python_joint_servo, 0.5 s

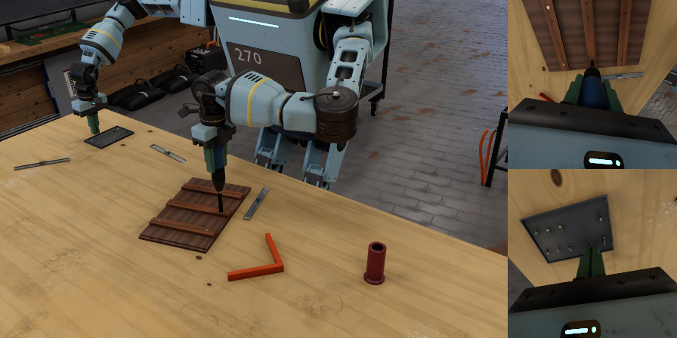R joints 27 90 -46 94 -93 53 -84, 310 -591 35, 0 0 -100, 100 0 0, 2. L joints 90 28 -83 112 75 -95 -8, 404 84 164, 0 0 -100, -100 0 0, 35. Torso joints 468. Base. Camera 1262 930 836, -66 -56 -50, -63 78 -3
right.servo_j([0.477, 1.570, -0.804, 1.647, -1.628, 0.923, -1.474])
right.gripper.move(0.002)
left.servo_j([1.575, 0.492, -1.441, 1.953, 1.304, -1.654, -0.135])
left.gripper.move(0.035)
torso.move(0.468)
base.move(0.000, 0.000, 0.000)

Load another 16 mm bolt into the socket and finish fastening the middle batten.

right.servo_j([0.489, 1.578, -0.788, 1.705, -1.628, 0.961, -1.438])
right.gripper.move(0.000)
left.servo_j([1.569, 0.495, -1.444, 1.955, 1.293, -1.643, -0.136])
left.gripper.move(0.000)
